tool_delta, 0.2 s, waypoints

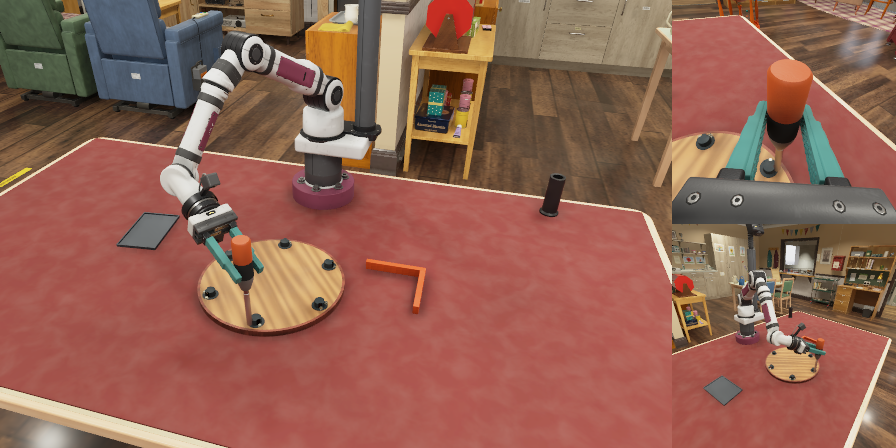R -151 574 738, 60 38 -70, -76 0 -65, 34. Camera 724, 1 54 84, 100 -1 0

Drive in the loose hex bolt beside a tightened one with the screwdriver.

R498500501500499500490
